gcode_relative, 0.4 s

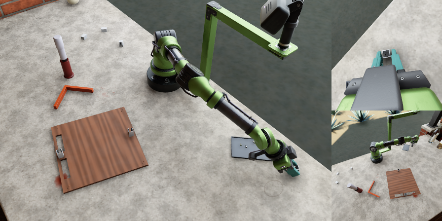R -57 666 20, -49 42 -76, 64 77 1, 28. Camera 659 857 970, -41 -54 -74, -79 61 0

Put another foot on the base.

G91 G1 X0.2 Y0.1 Z2.2 A0.0 B0.0 C0.0 S0.1
